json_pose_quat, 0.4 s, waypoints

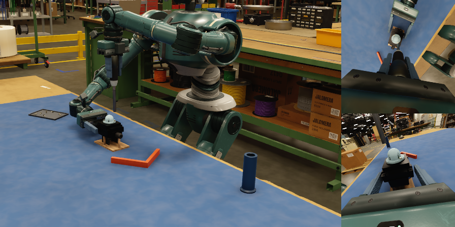R 455 31 819, -6 99 -13, 100 6 0, 84. L 438 69 1033, -1 0 -100, -99 -17 1, 34. Base. Camera 1268 1432 1377, -60 -74 -30, -78 62 2
{"right": {"position": [0.455, 0.031, 0.819], "rotation": [0.478, -0.516, -0.547, -0.453], "gripper": 0.084}, "left": {"position": [0.438, 0.069, 1.033], "rotation": [0.004, 0.765, -0.644, -0.003], "gripper": 0.034}, "base": [0.000, 0.000, 0.000]}

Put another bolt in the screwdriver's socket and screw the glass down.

{"right": {"position": [0.455, 0.024, 0.820], "rotation": [0.479, -0.517, -0.547, -0.453]}, "left": {"position": [0.438, 0.069, 1.034], "rotation": [0.003, 0.766, -0.643, -0.002], "gripper": 0.000}}
